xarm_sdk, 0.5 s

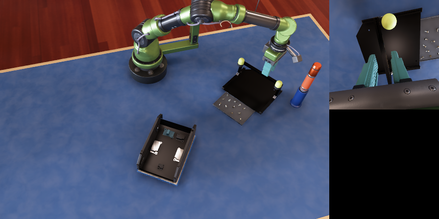R 234 444 124, 2 -3 -100, 53 -85 3, 30. Camera 962 -178 1086, -55 15 -82, 26 97 0
arm.set_servo_cartesian([234.0, 443.8, 124.4, 178.1, 0.0, 32.2])
arm.set_gripper_position(269)

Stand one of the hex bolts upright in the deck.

arm.set_servo_cartesian([243.7, 449.5, 130.4, 178.0, 0.0, 32.2])
